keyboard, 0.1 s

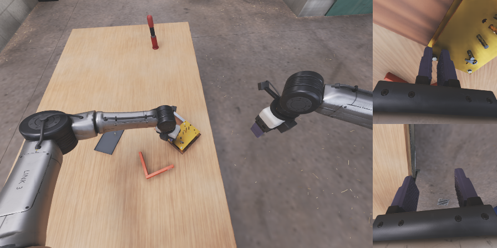R 261 433 217, 0 100 0, 90 0 43, 60. L -79 645 275, 0 100 0, 92 0 -40, 12. Base. Head 2 62. Camera 704, 0 88 47, 100 0 0

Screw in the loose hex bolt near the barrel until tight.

L> q12
